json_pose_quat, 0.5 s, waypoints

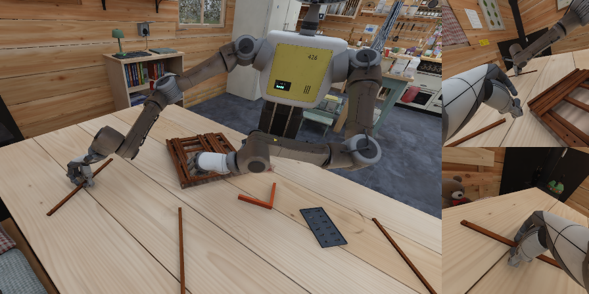R 672 -691 3, 28 2 -96, 6 -100 0, 6, tips 17 35 122, 18 68 123, 7 47 80, -11 43 71. L 554 -274 120, -19 -47 -86, -37 85 -38, 0, tips 18 -39 122, 19 -63 124, 6 -47 80, -11 -44 71. Base. Camera 1054 -83 605, -80 -18 -57, -28 96 9
{"right": {"position": [0.672, -0.691, 0.003], "rotation": [0.004, -0.990, -0.028, -0.140], "gripper": 0.006, "thumb": [0.017, 0.035, 0.122], "index": [0.018, 0.068, 0.123], "middle": [0.007, 0.047, 0.080], "ring": [-0.011, 0.043, 0.071]}, "left": {"position": [0.554, -0.274, 0.120], "rotation": [0.137, 0.162, -0.952, 0.223], "gripper": 0.000, "thumb": [0.018, -0.039, 0.122], "index": [0.019, -0.063, 0.124], "middle": [0.006, -0.047, 0.080], "ring": [-0.011, -0.044, 0.071]}, "base": [0.000, 0.000, 0.000]}

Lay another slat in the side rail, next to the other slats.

{"right": {"position": [0.672, -0.691, 0.002], "gripper": 0.000, "thumb": [0.018, 0.043, 0.121], "index": [0.019, 0.060, 0.122], "middle": [0.007, 0.047, 0.079], "ring": [-0.011, 0.043, 0.070]}, "left": {"thumb": [0.018, -0.038, 0.122]}}
